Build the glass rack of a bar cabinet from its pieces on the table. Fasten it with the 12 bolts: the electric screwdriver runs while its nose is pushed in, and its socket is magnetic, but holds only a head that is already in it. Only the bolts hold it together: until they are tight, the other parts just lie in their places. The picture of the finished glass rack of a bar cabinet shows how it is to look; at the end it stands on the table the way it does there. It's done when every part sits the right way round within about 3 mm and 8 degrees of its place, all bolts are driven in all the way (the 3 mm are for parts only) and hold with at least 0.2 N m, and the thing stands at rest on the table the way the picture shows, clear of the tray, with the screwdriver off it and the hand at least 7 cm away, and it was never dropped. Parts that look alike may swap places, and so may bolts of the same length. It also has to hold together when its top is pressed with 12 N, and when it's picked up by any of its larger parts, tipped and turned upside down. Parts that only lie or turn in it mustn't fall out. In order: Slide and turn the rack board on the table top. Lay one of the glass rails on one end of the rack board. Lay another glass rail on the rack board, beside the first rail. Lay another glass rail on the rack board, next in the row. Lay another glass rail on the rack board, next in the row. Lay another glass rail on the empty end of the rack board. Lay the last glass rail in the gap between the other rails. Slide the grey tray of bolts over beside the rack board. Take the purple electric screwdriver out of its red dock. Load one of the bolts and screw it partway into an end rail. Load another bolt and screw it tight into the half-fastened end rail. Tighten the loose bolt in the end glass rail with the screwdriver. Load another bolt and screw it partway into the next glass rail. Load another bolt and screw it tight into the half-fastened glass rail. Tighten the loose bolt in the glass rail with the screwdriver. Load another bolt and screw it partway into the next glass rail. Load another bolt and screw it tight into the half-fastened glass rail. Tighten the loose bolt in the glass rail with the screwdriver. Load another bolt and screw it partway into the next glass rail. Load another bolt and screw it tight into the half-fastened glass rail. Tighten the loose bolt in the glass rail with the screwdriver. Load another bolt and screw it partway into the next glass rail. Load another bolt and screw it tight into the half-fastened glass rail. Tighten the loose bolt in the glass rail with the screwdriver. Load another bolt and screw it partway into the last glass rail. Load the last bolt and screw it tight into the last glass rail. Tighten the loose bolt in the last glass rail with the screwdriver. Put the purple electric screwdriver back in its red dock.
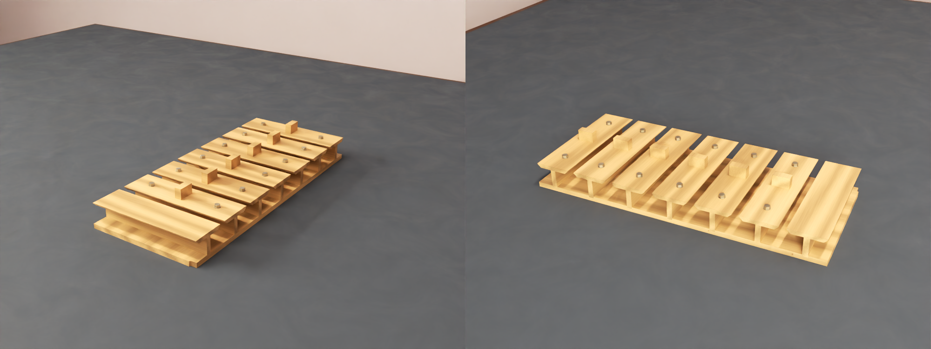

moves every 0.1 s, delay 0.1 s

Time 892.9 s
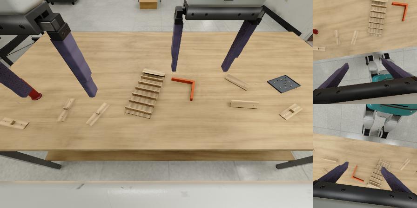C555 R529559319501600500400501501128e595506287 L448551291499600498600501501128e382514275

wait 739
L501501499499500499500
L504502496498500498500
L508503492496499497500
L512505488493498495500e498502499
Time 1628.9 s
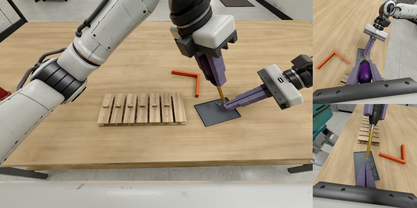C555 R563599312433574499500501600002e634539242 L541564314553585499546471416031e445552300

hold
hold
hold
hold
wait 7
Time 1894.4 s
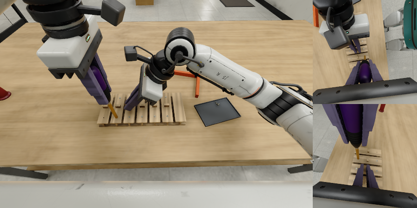C555 R473595311444583498500502600011e578566292 L464569303499600502501502400031e397534291

hold
hold
hold
hold
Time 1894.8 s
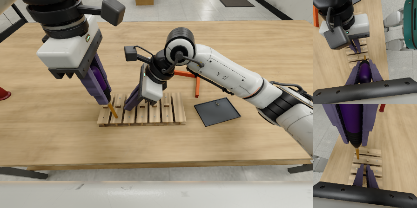C555 R473595311444583498500502600011e578566292 L464569303499600502501502400031e397534291

hold
hold
hold
hold
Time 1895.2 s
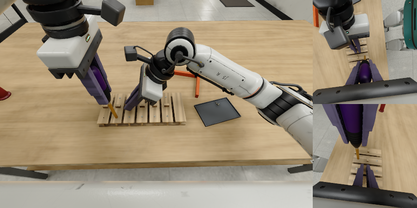C555 R473595311444583498500502600011e578566292 L464569303499600502501502400031e397534291

hold
hold
hold
hold
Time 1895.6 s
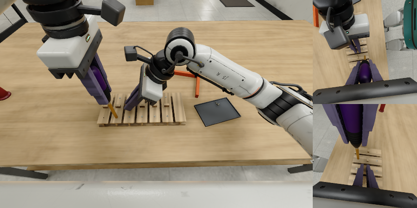C555 R473595311444583498500502600011e578566292 L464569303499600502501502400031e397534291

hold
hold
hold
hold
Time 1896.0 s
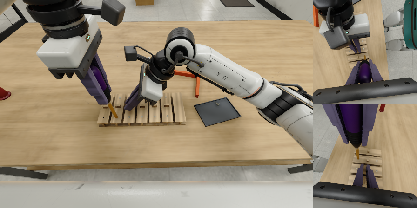C555 R473595311444583498500502600011e578566292 L464569303499600502501502400031e397534291

hold
hold
hold
hold
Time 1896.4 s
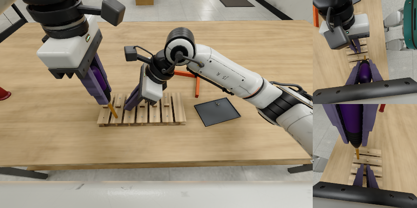C555 R473595311444583498500502600011e578566292 L464569303499600502501502400031e397534291

hold
hold
hold
hold
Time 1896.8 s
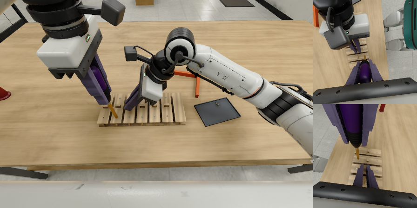C555 R473595311444583498500502600011e578566292 L464569303499600502501502400031e397534291

hold
hold
hold
hold
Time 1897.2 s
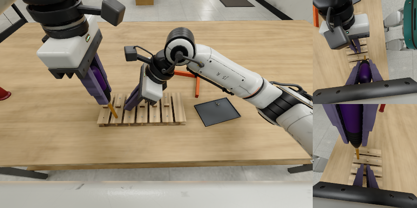C555 R473595311444583498500502600011e578566292 L464569303499600502501502400031e397534291

hold
hold
hold
hold
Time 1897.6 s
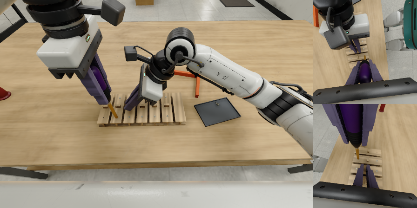C555 R473595311444583498500502600011e578566292 L464569303499600502501502400031e397534291

hold
hold
hold
hold
